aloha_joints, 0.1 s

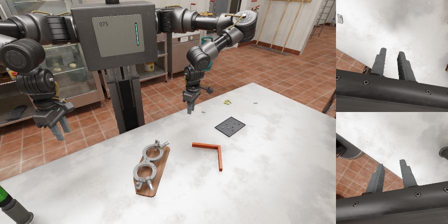R joints 108 46 -116 125 -72 3 -75, 431 -302 203, 0 1 -100, 89 -46 0, 32. L joints 94 39 -123 133 -64 -18 35, 359 267 98, 0 -1 -100, 60 -80 1, 24. Torso joints 756. Base. Camera 1018 -119 642, -75 29 -59, 38 93 -2
[1.633, 0.689, -2.142, 2.320, -1.124, -0.316, 0.613, 0.22, 1.889, 0.798, -2.025, 2.190, -1.255, 0.054, -1.314, 0.29, 0.756, 0.000, 0.000, 0.000]

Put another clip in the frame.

[1.608, 0.848, -2.173, 2.363, -1.118, -0.378, 0.435, 0.22, 1.890, 0.797, -2.025, 2.192, -1.256, 0.053, -1.311, 0.29, 0.756, 0.000, 0.000, 0.000]
